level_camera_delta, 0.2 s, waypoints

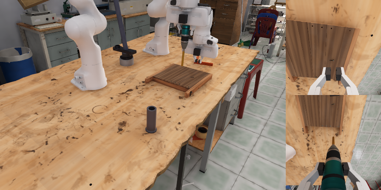R 200 233 993, 0 100 -1, 80 0 -59, 35. L 320 435 1154, 0 100 1, 84 0 -54, 10. Camera 560, 0 50 87, 100 0 0

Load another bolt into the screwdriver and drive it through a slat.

R500499500500500500465 L491503492500543500500
